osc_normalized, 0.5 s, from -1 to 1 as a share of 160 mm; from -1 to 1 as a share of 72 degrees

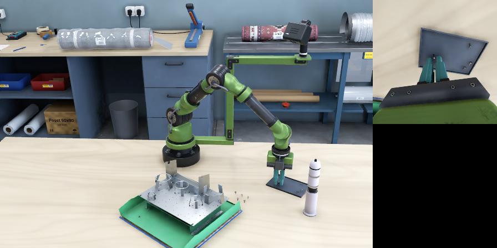R 197 414 23, -3 1 -100, 17 98 0, 11. Camera 1553 246 907, -90 -13 -42, -12 99 -4

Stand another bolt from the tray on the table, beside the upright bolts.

[-0.015, 0.015, 0.008, 0.048, 0.267, -0.009, 0.68]
